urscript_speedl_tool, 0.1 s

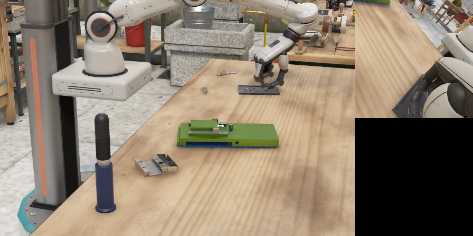R 339 640 2076, 0 100 0, -97 0 -23, 0, tips 24 58 155, 27 74 157, 10 64 89, -14 60 80, -31 59 72. Base. Camera 1415, 0 34 94, 100 0 0

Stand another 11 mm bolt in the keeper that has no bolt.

speedl(in_tool([0.005, 0.007, -0.009, 0.00, 0.00, 0.00]), a=5)
rq_move(255)
set_thumb([0.000, 0.000, 0.000])
set_index([0.000, 0.000, 0.000])
set_middle([0.000, 0.000, 0.000])
set_ring([0.000, 0.000, 0.000])
set_little([0.000, 0.000, 0.000])
set_base([0.000, 0.000, 0.00])
